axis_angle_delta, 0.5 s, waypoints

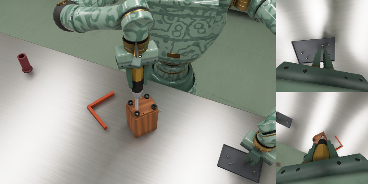R 538 -108 324, 13 5 -99, 38 -92 0, 33. L 593 305 34, 0 0 -100, 58 81 0, 10. Base. Camera 1066 -32 933, -62 -9 -78, -14 99 0

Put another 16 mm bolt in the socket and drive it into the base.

right position: 0.0 0.0 0.1; rotation: 0.92 -0.17 0.34 0.2; gripper: 0.0
left position: -0.4 0.1 -0.3; rotation: -0.04 0.00 -1.00 1.7
base: 0.0 0.0 0.0
